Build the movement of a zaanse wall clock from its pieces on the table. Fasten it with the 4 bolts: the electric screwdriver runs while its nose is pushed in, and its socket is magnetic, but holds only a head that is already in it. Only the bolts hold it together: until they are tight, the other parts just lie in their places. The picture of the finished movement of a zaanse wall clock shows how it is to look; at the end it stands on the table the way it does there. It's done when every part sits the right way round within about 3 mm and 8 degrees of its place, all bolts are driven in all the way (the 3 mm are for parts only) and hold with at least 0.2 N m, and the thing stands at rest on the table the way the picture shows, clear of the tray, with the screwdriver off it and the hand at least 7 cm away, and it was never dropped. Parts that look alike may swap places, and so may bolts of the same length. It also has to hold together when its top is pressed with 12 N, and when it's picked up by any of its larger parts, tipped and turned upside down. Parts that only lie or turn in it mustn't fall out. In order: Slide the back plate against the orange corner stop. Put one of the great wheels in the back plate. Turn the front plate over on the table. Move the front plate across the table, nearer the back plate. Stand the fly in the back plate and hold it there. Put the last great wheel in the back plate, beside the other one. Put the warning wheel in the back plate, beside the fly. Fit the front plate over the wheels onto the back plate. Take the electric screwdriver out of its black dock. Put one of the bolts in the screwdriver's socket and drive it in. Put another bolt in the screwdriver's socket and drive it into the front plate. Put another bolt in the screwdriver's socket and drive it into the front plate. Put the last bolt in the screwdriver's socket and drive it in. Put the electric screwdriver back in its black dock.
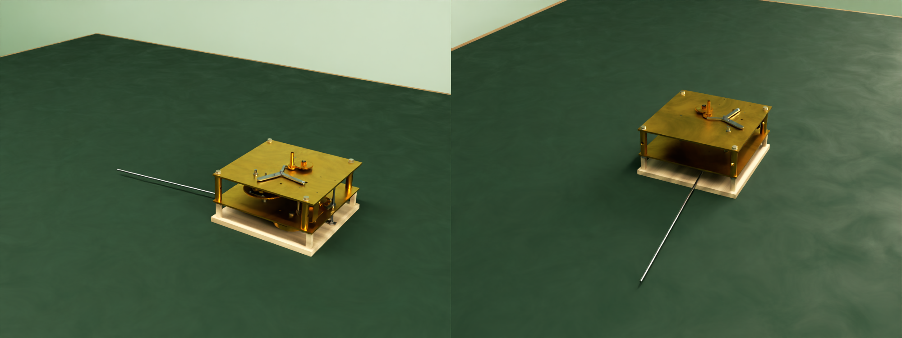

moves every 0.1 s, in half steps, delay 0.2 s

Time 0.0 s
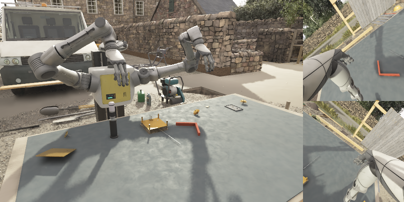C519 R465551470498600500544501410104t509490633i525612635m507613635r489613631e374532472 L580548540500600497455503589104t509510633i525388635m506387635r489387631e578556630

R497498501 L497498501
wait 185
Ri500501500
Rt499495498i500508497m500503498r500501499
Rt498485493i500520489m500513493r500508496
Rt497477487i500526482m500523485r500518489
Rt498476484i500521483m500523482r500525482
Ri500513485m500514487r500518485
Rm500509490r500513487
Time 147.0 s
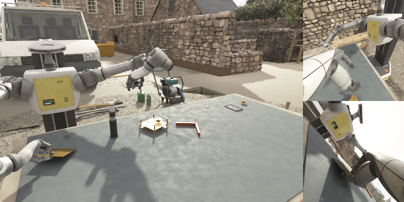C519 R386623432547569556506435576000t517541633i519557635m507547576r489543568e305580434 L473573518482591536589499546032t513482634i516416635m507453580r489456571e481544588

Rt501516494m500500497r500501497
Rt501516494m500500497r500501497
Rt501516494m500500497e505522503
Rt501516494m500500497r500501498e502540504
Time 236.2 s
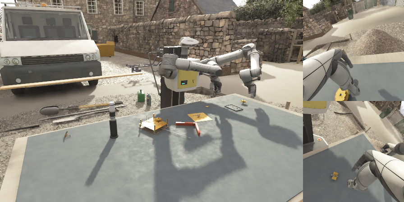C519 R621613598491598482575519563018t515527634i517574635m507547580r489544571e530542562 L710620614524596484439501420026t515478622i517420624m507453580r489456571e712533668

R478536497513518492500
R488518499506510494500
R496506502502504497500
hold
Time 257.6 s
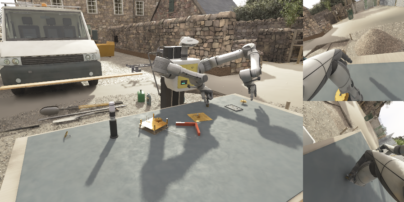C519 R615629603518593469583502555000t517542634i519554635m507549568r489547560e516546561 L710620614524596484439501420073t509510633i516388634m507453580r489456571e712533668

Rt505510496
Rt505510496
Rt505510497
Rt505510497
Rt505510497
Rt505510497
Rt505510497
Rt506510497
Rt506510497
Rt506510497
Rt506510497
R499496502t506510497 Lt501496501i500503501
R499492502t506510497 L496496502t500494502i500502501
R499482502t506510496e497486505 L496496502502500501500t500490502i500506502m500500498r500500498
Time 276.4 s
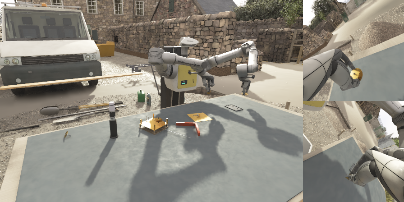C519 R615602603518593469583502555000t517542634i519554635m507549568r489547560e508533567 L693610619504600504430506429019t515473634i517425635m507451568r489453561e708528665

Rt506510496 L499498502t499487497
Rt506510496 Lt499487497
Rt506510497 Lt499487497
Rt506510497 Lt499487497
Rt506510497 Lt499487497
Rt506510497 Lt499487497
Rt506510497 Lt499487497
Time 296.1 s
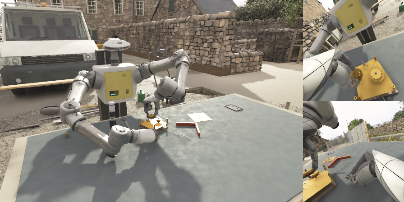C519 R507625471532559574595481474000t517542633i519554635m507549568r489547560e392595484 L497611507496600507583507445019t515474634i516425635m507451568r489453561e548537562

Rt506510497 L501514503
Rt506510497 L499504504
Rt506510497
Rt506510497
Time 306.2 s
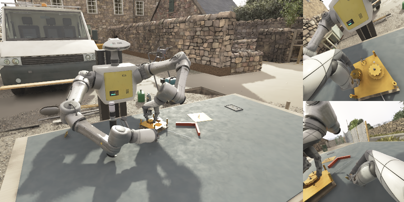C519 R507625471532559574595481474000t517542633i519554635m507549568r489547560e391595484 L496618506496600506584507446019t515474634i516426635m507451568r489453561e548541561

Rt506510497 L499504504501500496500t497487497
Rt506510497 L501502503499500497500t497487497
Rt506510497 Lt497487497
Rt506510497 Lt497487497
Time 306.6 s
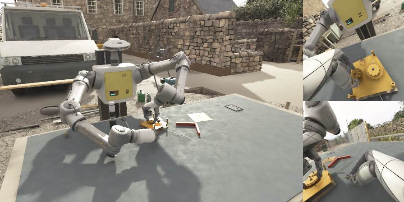C519 R507625471532559574595481474000t517542634i519554635m507549568r489547560e391595484 L497619506499600507584504446019t515474634i518426635m507451568r489453561e548540561

Rt506510497 Lt497487497
Rt506510497 Lt497487497
Rt506510497 Lt497487497
Rt506510496 Lt498487497
Rt506510496 Lt498487497
Rt506510497 L499498502501500503500t498487497
Rt506509497 Lt498487497
Rt506510497 Lt498487497
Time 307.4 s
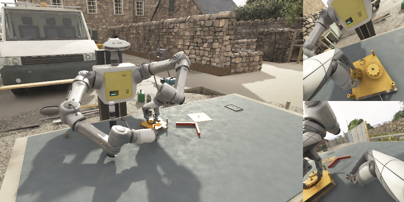C519 R507625471532559574595481474000t517542633i519554635m507549568r489547560e391595484 L497619506499600507584504446019t515474634i518426635m507451568r489453561e548540561

Rt506510497 Lt498487497
Rt506510497 Lt498487497
Rt506510497 Lt498487497
Rt506510497 Lt498487497
Rt506510497 Lt498487497
Rt506510497 L501498503t498487497
Rt506510497 L501498503499500502500t498487497
Rt506510497 Lt498487497
Rt506510497 Lt498487497
Rt506510497 Lt499487497
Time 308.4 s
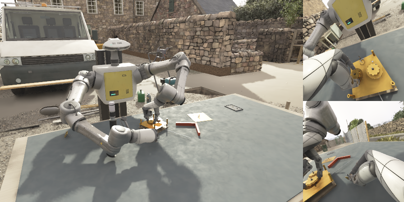C519 R507625471532559574595481474000t517542634i519554635m507549568r489547560e391595484 L497619506498600507584505446019t515474634i518426635m507451568r489453561e548541561

Rt506510496 Lt499487497
Rt506510496 Lt499487497
Rt506510497 Lt499487497i501515496
Rt506509497 Lt499487497
Rt506510497 L499498502501500498500t499487497
Rt506510497 L499498502502500497500t499487497
Rt506510497 Lt499487497
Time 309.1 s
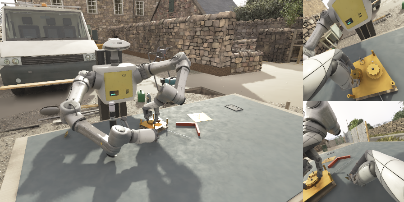C519 R507625471532559574595481474000t517542634i519554635m507549568r489547560e391595484 L497619506498600507584506446019t515474634i517426635m507451568r489453561e548541561

Rt506510497 Lt499487497
Rt506510497 Lt499487497
Rt506510497 Lt499487497
Rt506510497 Lt499487497
Rt506510497 Lt499487497
Rt506510497 Lt499487497
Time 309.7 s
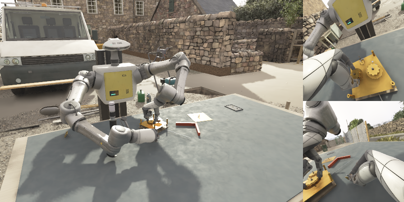C519 R507625471532559574595481474000t517542634i519554635m507549568r489547560e391595484 L497619506499600508584505446019t515474634i517426635m507451568r489453561e548541560

Rt506510497 Lt499487497
R498502503t506510497 L499500502t499487497
R498506503t506510496 L499504502t499487497
R499504502t506510496 Lt499487497
Rt506510496 Lt499487497
Rt506509497 L501498503t499486497
Rt506509497 Lt499486497
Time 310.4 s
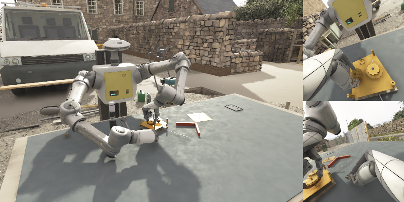C519 R507626471532559574595481474000t517542633i519554635m507549568r489547560e391596484 L497620506499600508584505446019t515474634i517426635m507451568r489453561e548541560

Rt506510497 Lt499486497
Rt506510497 Lt499486497
Rt506510497 Lt499486497
Rt506510497 Lt499486497
Rt506510497 Lt499486497
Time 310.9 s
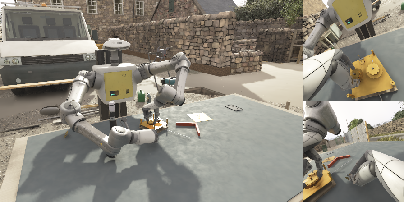C519 R507626471532559574595481474000t517542634i519554635m507549568r489547560e392596484 L497620506499600508584505446019t515474634i517426635m507451568r489453561e548541560

Rt506510497 Lt499486497
Rt506510497 Lt499486497
Rt506510497 Lt499486497
Rt506510497 Lt499486497
Rt506510497 Lt499486497
Rt506510497 Lt499486497
Rt506510497 Lt499486497
Rt506510497 Lt499486497
Rt506510497 Lt499486497
Rt506510497 Lt499486497
Rt506510497 Lt499486497
Rt506510496 Lt499486497
Rt506510496 Lt499486497
Rt506509497 Lt499486497
Rt506509497 Lt499486497
Rt506509497 Lt499486497
Rt506510497 Lt499486497
Rt506510497 Lt499486497
Rt506510497 Lt499486497
Rt506510497 Lt499486497
Rt506510497 Lt499486497
Rt506510497 Lt499486497
Rt506510497 Lt499486497
Rt506510497 Lt499486497
Rt506510497 Lt499486497
Rt506510497 Lt499486497
Rt506510497 Lt499486497
Rt506510497 Lt499486497
Rt506510497 Lt499486497
Rt506510497 Lt499486497
Rt506510496 Lt499486497
Rt506510496 Lt500486497
Rt506509497 Lt500486497
Rt506509497 Lt500486497
Rt506509497 Lt500486497
Rt506510497 Lt500486497
Rt506510497 Lt500486497
Rt506510497 Lt500486497
Rt506510497 Lt500486497
Rt506510497 L499500502t499488497i501513496
Rt506510497 Lt500494499i501506499
Rt506510497 Lt500501500i500499500
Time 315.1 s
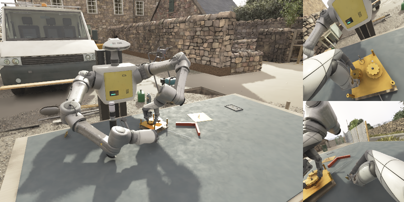C519 R507626471532559574595481474000t517542634i519554635m507549568r489547560e392596484 L497620506499600508584505446019t515474634i517426635m507451568r489453561e548541560

Rt506509497
Rt506509497 Lt500501500i500499500
Rt506510497 Lt500501500i500499500
Rt506510497 Lt500502500i500498500
Rt506510497 Lt499507500i500493500m500501502r500501502
Rt506509497 Lt499509500i500490500m500501506r500502505
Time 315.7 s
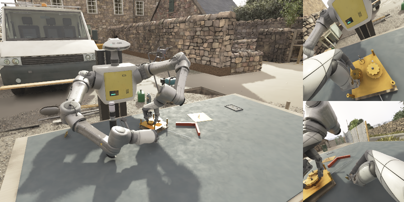C519 R507626471532559574595481474000t517542634i519554635m507549568r489547560e392596484 L497620506499600508584505446022t514476634i517424635m507451568r489453561e548541560

Rt506509497 Li500491500m500502508r500503507
Rt506510497 Lt500502500i500498500m500501508r500502507
Rt506510497 Lt500499500m500500506r500501505
Rt506510497 Lm500500504r500500503
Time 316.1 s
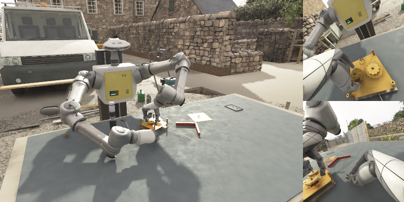C519 R507626471532559574595481474000t517542634i519554635m507549568r489547560e392596484 L497620506499600508584505446034t513484634i517414635m507453575r489456567e548541560

Rt506510497 Li499501500r500500502
Rt506509497
Rt506509497
Rt506510497
Rt506510497
Rt506510497
Rt506510496
Rt506510496
Rt506509497
Rt506509497
Rt506509497
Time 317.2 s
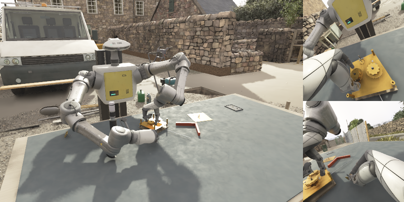C519 R507626471532559574595481474000t517542634i519554635m507549568r489547560e392596484 L497620506499600508584505446032t513483634i516416635m507453580r489457571e548541560

Rt506510497
Rt506510497
Rt506510497
Rt506510497
Rt506510497
Rt506510497
Rt506510497
Rt506509497
Rt506509497
Rt506510497
Rt506510497
Rt506510497
Rt506509497
Rt506509497
Rt506510497
Rt506510497
Rt506510497
Rt506509497
Rt506509497
Rt506510497
Rt506510497
Rt506510497
Rt506509497
Rt506509497
Rt506510497
Rt506510497
Rt506510497
Rt506510496
Rt506510496
Rt506509497
Rt506509497
Rt506509497
Rt506510497
Rt506510497
Rt506510497
Rt506510497
Rt506510497
Rt506510497
Rt506510497
Rt506509497
Rt506509497
R501494503t506510497 L501494503
R501484503t506510497 L501488503
R501466503t506510497 L499478502
R501444503t506509497 L501464503
R498426503t506509497 L501448503
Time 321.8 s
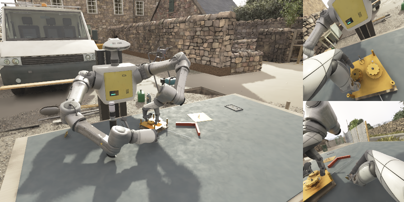C519 R507625471532559574595481474000t517542634i519554635m507549568r489547560e391595484 L497619506499600508584505446032t513483634i516416635m507453580r489457571e548541560

R498412503t506510497 L499432504
R498406503t506510497 L498418503
R497406501t506510497 L499410502
R497406501t506509497 L501408503
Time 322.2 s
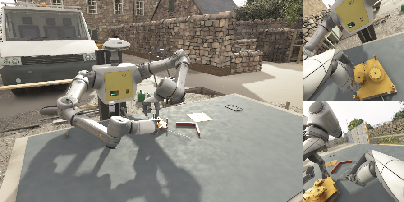C519 R507610471532559574595481474000t517542634i519554635m507549568r489547560e390587482 L497609506499600507584505446032t513483634i516416635m507453580r489457571e547536563

R499406502t506509497 L501406503e480466508
R502404504t506509497 L499404502
R503404502t506510497 L496404502
R501410503t506510497 L498408503
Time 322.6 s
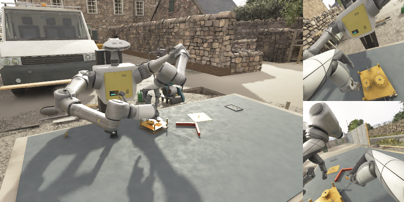C519 R507591471532559574595481474000t517542634i519554635m507549568r489547560e389576481 L497590506499600507584505446032t513483634i516416635m507453580r489457571e545527566

R499420504t506510497 L501416503
R498434503t506509497 L501432503
R498454503t506509497 L499454502e483486493
R501474503t506509497 L500474500
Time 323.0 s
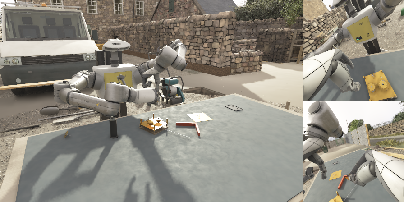C519 R507572471532559574595481474000t517542634i519554635m507549568r489547560e390565481 L497571506499600507584505446032t513483634i516416635m507453580r489457571e542520568

R501488503t506510497
Rt506510497
Rt506510497 L501500503
Rt506509497
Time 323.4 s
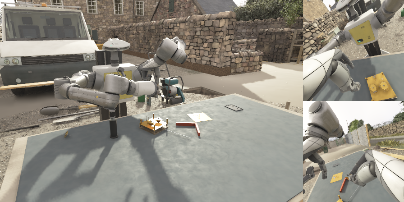C519 R507565471532559574595481474000t517542634i519554635m507549568r489547560e391561481 L497564506499600507584505446032t513483634i516416635m507453580r489457571e540518568

Rt506509496
Rt506509496
Rt506510497 B498496500
Rt506510497 B495487500
Rt506510497 B492477500
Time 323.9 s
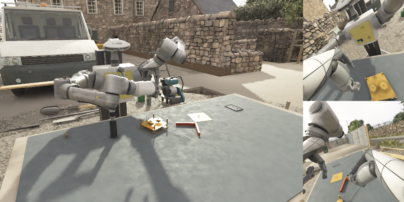C519 R507566471532559574595481474000t517542633i519554635m507549568r489547560e391561481 L497564506499600508584505446032t513483634i516416635m507453580r489457571e540518568

Rt506510497 B488468500
Rt506510497 B484459500
Rt506510497 B482451500
Rt506510497 B480445500
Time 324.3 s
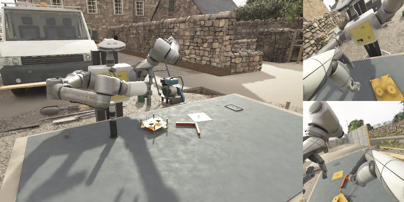C519 R496566470531559574595482475000t517542633i519554635m507549568r489547560e381561480 L486564505499600508584505446032t513483634i516416635m507453580r489457571e530518567

Rt506510497 B478441500
Rt506509497 B476437500
Rt506509497 B475435500
Rt506510497 B475435500
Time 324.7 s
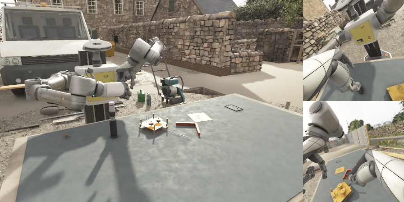C519 R470566467531559574595481475000t517542634i519554635m507549568r489547560e358561478 L461564502499600508584505446032t513483634i516416635m507453580r489457571e506518564

Rt506510497 B476437500
Rt506510497 B477440500
Rt506509497 B479445499
Rt506509497 B482450500
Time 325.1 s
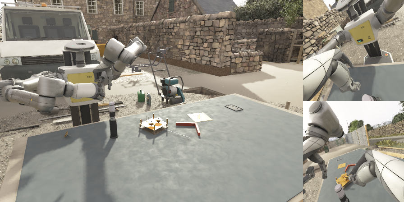C519 R441566464532559574595481474000t517542634i519554635m507549568r489547560e329561474 L431564499499600508584505446032t513483634i516416635m507453580r489457571e477518561

Rt506509497 B485458500
Rt506510497 B487467500
Rt506510497 B491477500
Rt506509497 B495486500
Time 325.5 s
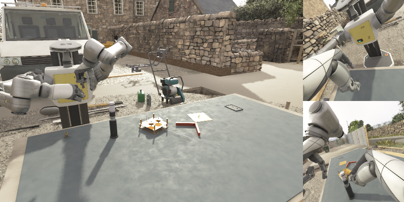C519 R419566461532559574595481474000t517542634i519554635m507549568r489547560e306561472 L409564496499600508584505446032t513483634i516416635m507453580r489457571e454518559

Rt506509497
Rt506509497
Rt506510497
Rt506510497
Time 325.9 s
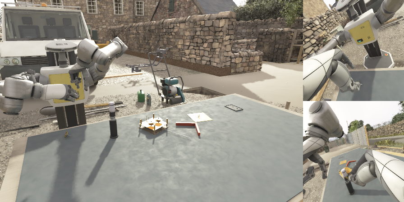C519 R414566461532559574595481474000t517542634i519554635m507549568r489547560e299561471 L405564496499600508584505446032t513483634i516416635m507453580r489457571e447518558

Rt506509497
Rt506509497
Rt506509497
Rt506510497
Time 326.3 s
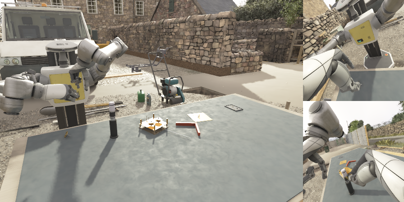C519 R414566461532559574595481474000t517542634i519554635m507549568r489547560e299561471 L405564496499600508584505446032t513483634i516416635m507453580r489457571e447518558

Rt506510497
Rt506509497
Rt506509497
Rt506509497
Rt506510497
Rt506510497
Rt506509497
Rt506509497
Rt506509497
Rt506510497
Rt506510497
Rt506509497
Rt506509497
Rt506509497
Rt506510497
Rt506510497
Rt506509497
Rt506509497
Rt506509497
Rt506510497
Rt506510497
Rt506509497
Rt506509497
Rt506509497
Rt506510497
Rt506510497
Rt506510497
Rt506509497
Rt506509496
Rt506509496
Rt506510497
Rt506510497
Rt506510497
Rt506510497
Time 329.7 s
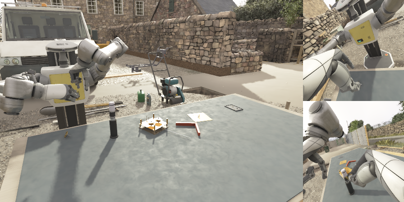C519 R415566461532559574595481474000t517542633i519554635m507549568r489547560e299561471 L405564496499600508584505446032t513483634i516416635m507453580r489457571e447518558

Rt506510497
Rt506510497
Rt506510497
Rt506510497
Rt506509497 L498502503498504499500i501501500
Rt506509497 L496506502498508499500t500495500i501505500m500500499r500500499
Rt506510497 L491512503498518496500t500490499i501510499m500500496r500500497
Rt506510497 L485522504494528494500t501489499i501510499
Rt506510497 L479528503494536491500t501491499i501509499m500500496r500500497
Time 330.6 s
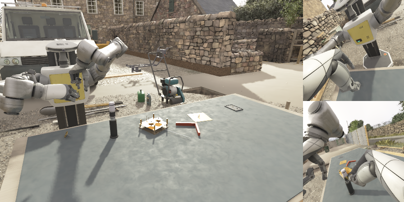C519 R415566461532559574595481474000t517542634i519554635m507549568r489547560e299561471 L405565496500600507582504442028t513480634i517419635m507453579r489457571e447518557

Rt506509497 L478530500494540491500t500493499i500507499m500500497r500500497
Rt506509497 L476532501492542490500t500494499i500506499m500500497r500500497
Rt506509497 L476534501492544490500t500494499i500505499m500500497r500499497
Rt506510497 L476534503491544492500t500495499i500505499m500500497r500499497
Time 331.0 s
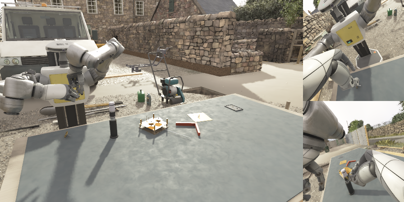C519 R415566461532559574595481474000t517542634i519554635m507549568r489547560e299561471 L401572496507600501563497423011t515469633i517430634m507453574r489457567e442519553

Rt506510497 L475536505491546492500t500496500i500504500m500500497r500499497
Rt506509497 L476538503490546493500t499497500i500503500m500500497r500499497e472498484
Rt506509497 L473540504490548493500t499497500i500503500m500499498
Rt506509497 L475542505487548494500t499496499i500504499m500499498r500499498
